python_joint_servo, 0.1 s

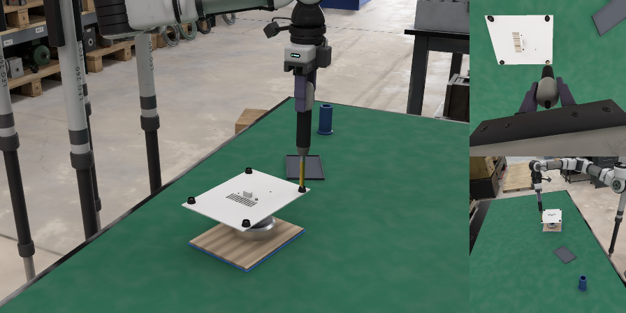R joints 66 99 -82 92 -81 98 -153, 748 -182 293, 0 0 -100, 0 100 0, 35. Torso joints 681. Base. Camera 1153 -1236 670, -43 81 -40, 88 47 -1
arm.servo_j([1.159, 1.725, -1.426, 1.605, -1.415, 1.705, -2.677])
arm.gripper.move(0.035)
torso.move(0.681)
base.move(0.000, 0.000, 0.000)

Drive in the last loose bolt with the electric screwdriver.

arm.servo_j([1.158, 1.725, -1.425, 1.604, -1.413, 1.707, -2.677])
arm.gripper.move(0.000)
